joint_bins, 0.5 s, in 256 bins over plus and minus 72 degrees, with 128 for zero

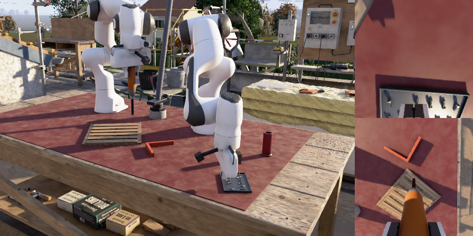R joints 57 23 -3 87 1 70 -26, 450 191 1095, 0 0 -100, 98 -18 0, 35. L joints -18 40 -17 108 21 37 -100, 574 710 804, 0 -4 -100, -78 -62 3, 2. Camera 1625 1196 1341, -80 -52 -28, -55 84 1

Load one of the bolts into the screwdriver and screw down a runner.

128 128 128 128 128 128 128 79 134 114 130 141 142 150 167 0
